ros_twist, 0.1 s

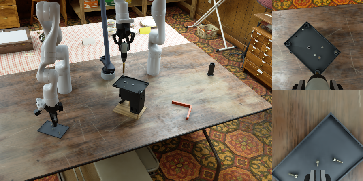R 413 -470 52, 1 0 -100, -100 -1 -1, 6. L 313 -18 397, 30 -3 -95, -9 -100 1, 36. Camera 1738 -633 1211, -73 36 -58, 41 91 5

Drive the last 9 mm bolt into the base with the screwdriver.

right_twist: {linear: {x: -0.001, y: 0.002, z: -0.025}, angular: {x: 0.00, y: 0.00, z: 0.04}}
right_gripper: {position: 0.008}
left_twist: {linear: {x: 0.001, y: -0.005, z: -0.020}, angular: {x: 0.00, y: 0.00, z: 0.00}}
left_gripper: {position: 0.000}
